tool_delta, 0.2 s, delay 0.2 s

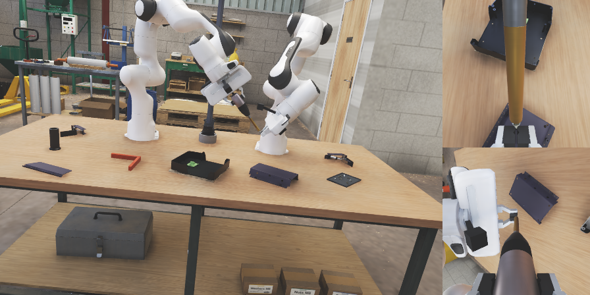R 86 203 1330, 66 75 -2, -75 66 1, 37. L 213 333 1329, -64 77 1, 2 0 100, 2. Camera 527, 3 30 95, 99 -10 0

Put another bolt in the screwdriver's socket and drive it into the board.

R500499504500500500490 L500500500500500500498
